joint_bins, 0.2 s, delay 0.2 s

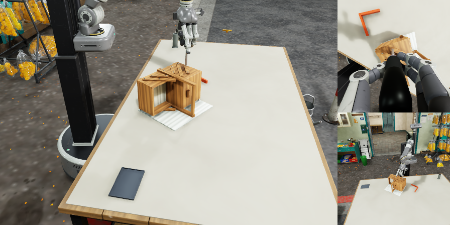R joints 15 31 -22 80 -14 84 3, 579 -317 317, -1 -3 -100, 42 -91 2, 16, tips 0 -22 175, 30 17 178, 0 17 177, -30 95 176. Torso joints 744. Base. Camera 486 -1762 855, 1 84 -55, 100 -1 0

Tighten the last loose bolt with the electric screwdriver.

128 128 128 128 128 127 128 2 128 128 128 128 128 128 128 128 128 128 128 128 128 128 128 128
